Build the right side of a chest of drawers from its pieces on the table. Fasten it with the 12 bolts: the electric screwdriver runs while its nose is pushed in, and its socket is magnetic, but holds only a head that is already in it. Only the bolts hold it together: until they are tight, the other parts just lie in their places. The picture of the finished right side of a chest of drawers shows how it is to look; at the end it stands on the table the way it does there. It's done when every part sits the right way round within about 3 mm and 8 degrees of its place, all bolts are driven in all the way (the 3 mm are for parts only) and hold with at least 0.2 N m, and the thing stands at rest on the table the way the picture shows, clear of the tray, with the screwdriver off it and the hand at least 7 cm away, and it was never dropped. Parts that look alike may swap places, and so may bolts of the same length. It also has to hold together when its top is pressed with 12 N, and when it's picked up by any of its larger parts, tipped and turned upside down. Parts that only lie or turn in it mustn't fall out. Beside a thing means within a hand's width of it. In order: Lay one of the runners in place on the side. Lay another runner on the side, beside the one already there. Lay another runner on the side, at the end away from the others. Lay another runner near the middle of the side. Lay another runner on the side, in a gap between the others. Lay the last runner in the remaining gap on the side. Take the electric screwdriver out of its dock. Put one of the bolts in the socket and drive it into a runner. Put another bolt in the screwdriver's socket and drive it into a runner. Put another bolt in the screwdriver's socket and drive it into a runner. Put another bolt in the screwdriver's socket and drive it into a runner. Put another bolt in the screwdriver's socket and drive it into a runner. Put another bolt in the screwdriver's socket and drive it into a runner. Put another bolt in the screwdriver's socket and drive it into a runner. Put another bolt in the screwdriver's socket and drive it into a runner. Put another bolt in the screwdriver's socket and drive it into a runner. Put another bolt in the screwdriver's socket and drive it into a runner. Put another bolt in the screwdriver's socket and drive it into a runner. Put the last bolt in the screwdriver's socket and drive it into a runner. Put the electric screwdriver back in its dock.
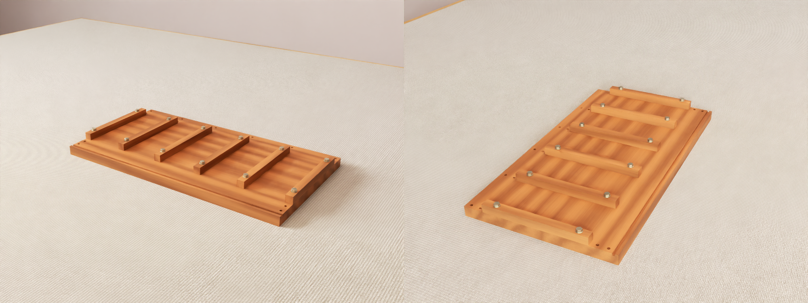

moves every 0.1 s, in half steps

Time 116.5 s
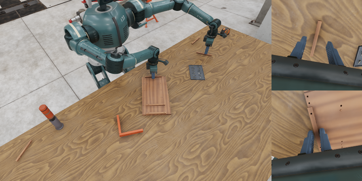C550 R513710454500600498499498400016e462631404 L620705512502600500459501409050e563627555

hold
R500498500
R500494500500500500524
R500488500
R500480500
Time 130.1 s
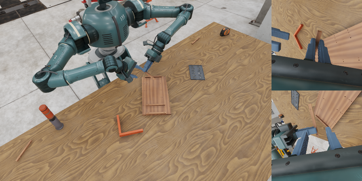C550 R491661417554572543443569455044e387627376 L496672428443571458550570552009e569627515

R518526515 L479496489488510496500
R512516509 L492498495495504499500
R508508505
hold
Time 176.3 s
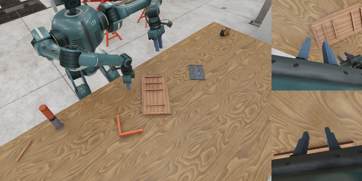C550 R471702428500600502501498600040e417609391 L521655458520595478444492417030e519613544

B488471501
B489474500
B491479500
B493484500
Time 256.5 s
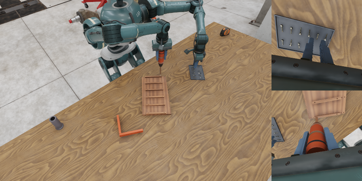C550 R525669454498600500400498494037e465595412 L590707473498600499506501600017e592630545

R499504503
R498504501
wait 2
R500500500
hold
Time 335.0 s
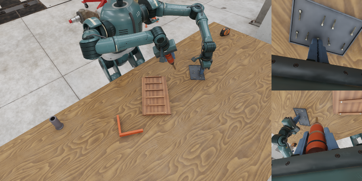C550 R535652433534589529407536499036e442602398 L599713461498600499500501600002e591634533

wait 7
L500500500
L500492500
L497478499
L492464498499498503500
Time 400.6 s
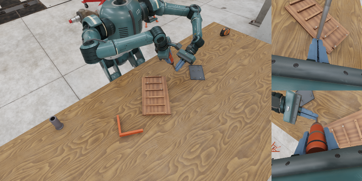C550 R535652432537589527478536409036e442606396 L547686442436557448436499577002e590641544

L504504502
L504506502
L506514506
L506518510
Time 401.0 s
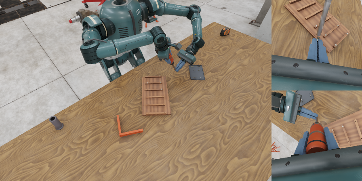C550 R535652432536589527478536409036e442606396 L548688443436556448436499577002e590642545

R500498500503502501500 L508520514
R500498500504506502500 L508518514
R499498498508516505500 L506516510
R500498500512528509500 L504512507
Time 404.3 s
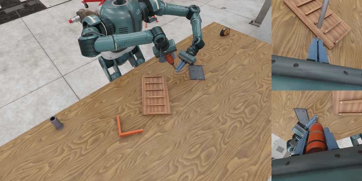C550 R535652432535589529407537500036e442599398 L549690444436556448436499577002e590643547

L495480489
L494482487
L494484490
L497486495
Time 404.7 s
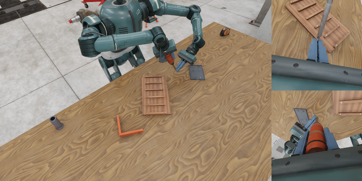C550 R535652432535589529407537500036e442599398 L548686442436557448436499577002e590642545

L497490499
hold
L497496499
R500498500 L497496499
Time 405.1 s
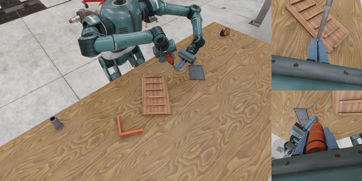C550 R535652432535589529407537500036e442599398 L548685442436557448436499577002e590641545

hold
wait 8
L498500501
L497500502
hold
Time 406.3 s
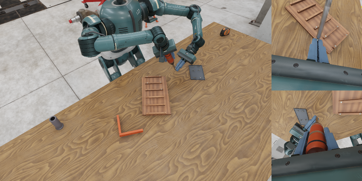C550 R535652432535589529407536499036e442599398 L547685442436557448436499577002e590641545

hold
L498500501
L497500499
hold
L497500499
hold
L499498498
L500498500
L502498499
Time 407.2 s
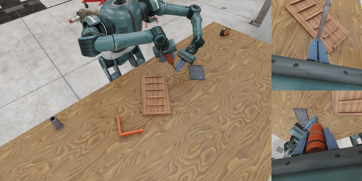C550 R535652432534589529407536499036e442599398 L547685442436557448436499577002e590641545

hold
L500498500
hold
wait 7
R501500502499494498500
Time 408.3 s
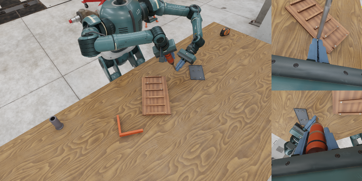C550 R535652432535589529407537499036e442599398 L547685442436557448436499577002e590641545

R501500502495488496500
R501500502489474490500e500500500
R499500503482458485500 L499498498
R499500503477444481500
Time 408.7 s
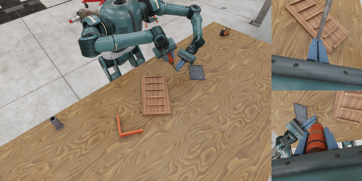C550 R535652433535589528413542473036e442599398 L547685442436557448436499577002e590641544

R500500500473434479500
R500502500472430477500
R500500500472428477500
R500500500473432479500e502514496 L501500502
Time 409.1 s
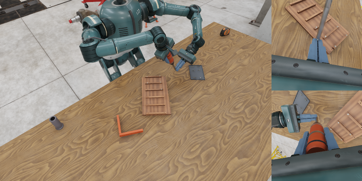C550 R535652432536589527443544431036e442604396 L547685442436557448436499577001e590641544

R500498500476440480500
R498498501482454485500
R498500501488470491500
R498500501492484495500
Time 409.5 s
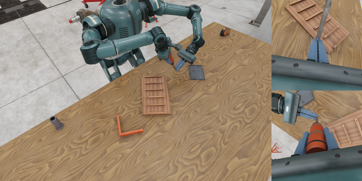C550 R535652432537589527477537410036e442606395 L547685442436557448436499577002e590641545

hold
hold
R499498498501500502500
hold
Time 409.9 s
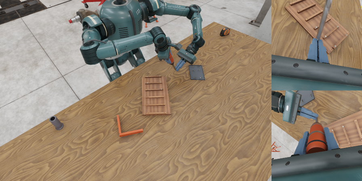C550 R535652432537589527478537410036e442607395 L547685442436557448436499577002e590641544

hold
R498498501
hold
hold
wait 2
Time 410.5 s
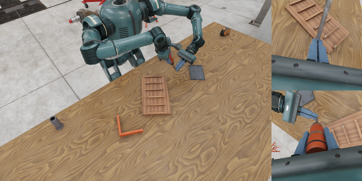C550 R535652432537589527478537410036e442607395 L547685442436557448436499577002e590641544

L500500500500500500515
hold
hold
hold
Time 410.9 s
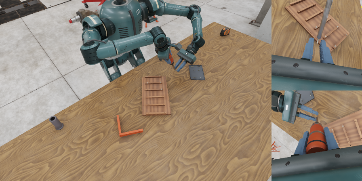C550 R535652432536589527478536409036e442607395 L547685442436557448436499577017e590641544

hold
L503498505
L508496509
L518490515503500501500
L528486523505498501500
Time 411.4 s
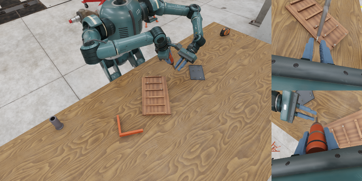C550 R535652432536589527478536409036e442607395 L549684444436557448436498577017e590641546

L534488526511490503500
L534496526521484504500
R496498500501504502500 L528504523532476506500
R489500497501510506500 L525512518542468507500
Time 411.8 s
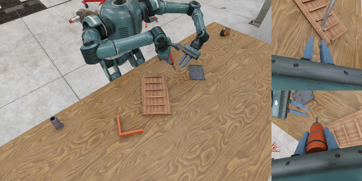C550 R535652432536589527477537410036e442606395 L556683449440563450428485567017e590637551

R478502495501520513500 L521514515545464508500
R470506493503530520500 L523516514544462506500
R460510489503540524500 L521514515544460506500
R455512488502546527500e485470507 L523514514543458505500
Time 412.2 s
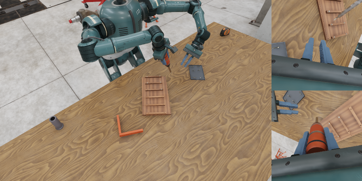C550 R528654431529593521453533418036e440603396 L561686453449575457414463536017e591633550

R451512485502550527500 L523514514540456504500
R451510485499550526500 L524514513539454502500
R451510485497552525500 L523516514538454500500e504480491
R452510487496552524500e487472510 L523516514535454500500
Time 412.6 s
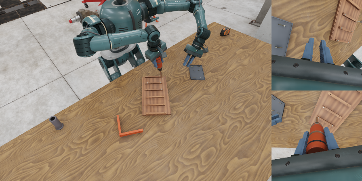C550 R518657427516598512421520442036e436598398 L567690456461585466410456493017e591630548

R451510485495552522500 L523514514533452501500e502486492
R451506485494552520500e488470507 L523512514532450499500
R452514487494550520500 L522514517533448496500e501494490
R458516488492544514500e491478505 L523508514529448494500
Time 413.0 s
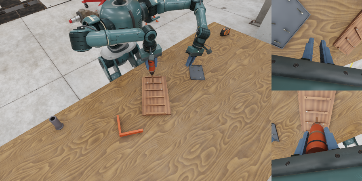C550 R507659424503600503403504477036e434592399 L572692459473593475421464451017e592626546

R466526495495532510500 L524514516527448495500e501498490
R482522497497518507500 L523512512525448492500
R490524499499510505500 L523518514525446492500
R499516498 L523512514523446491500
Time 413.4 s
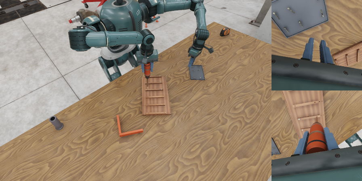C550 R502665423497600500400497494036e433592399 L577696463486598486446481418017e592625544

R500508500 L524512516521446488500
L524512516519446486500
L523516514516450488500
L519522512513458490500
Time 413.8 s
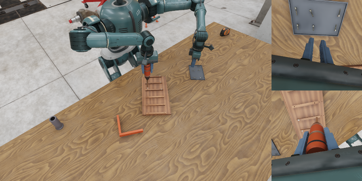C550 R502666423497600500400497494036e433593399 L582699466498600497481497402017e592624541

L512532509508472493500
L508536505504484495500
L502530503
L498520501
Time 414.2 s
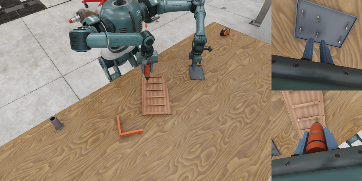C550 R502666423497600500400497494036e433593399 L584706467502600501495501400017e592627539

L500510500
L500504500500500500500
hold
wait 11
R500500500
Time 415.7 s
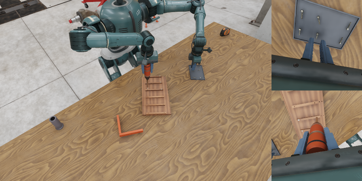C550 R502666423497600500400497494036e433593399 L584707467502600501495501400017e592627538

R501500502
R501502502
R500504504
R499508503e504496500
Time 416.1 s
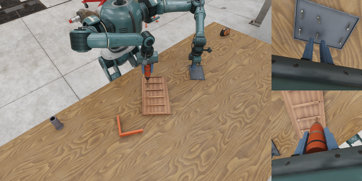C550 R502667423497600500400497494036e434593399 L584707467502600501495501400017e592627538

R499510503
R499508503
R499506503
R498502501
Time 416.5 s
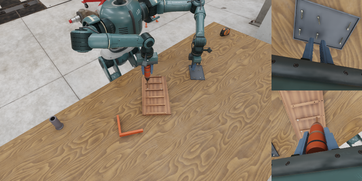C550 R502670424497600500400497494036e435593399 L584707467502600501495501400017e592627538

hold
R500500500
hold
hold
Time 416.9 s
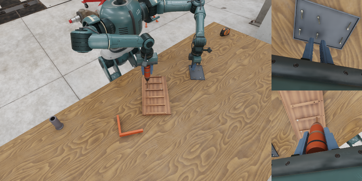C550 R502670424497600500400497494036e435593399 L584707467502600501495501400017e592627538

R500498500
R500500500
R500502500
R500502500
R500498500
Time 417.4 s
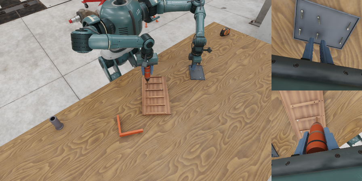C550 R502671424497600500400498494036e435594399 L584707467502600501495501400017e592627538

hold
hold
hold
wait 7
R502500499
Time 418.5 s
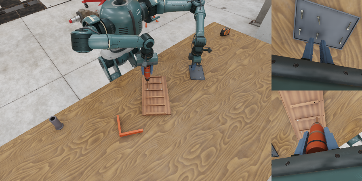C550 R502671424497600500400497494036e435593399 L584707467502600501495501400017e592627538

hold
hold
hold
R500500500497500499500
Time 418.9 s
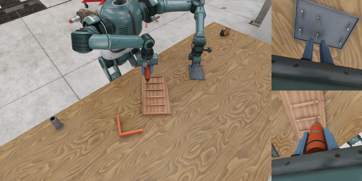C550 R502671424497600500400497494036e435594399 L584707467502600501495501400017e592627538

hold
R498500501
R498502501
R498504501
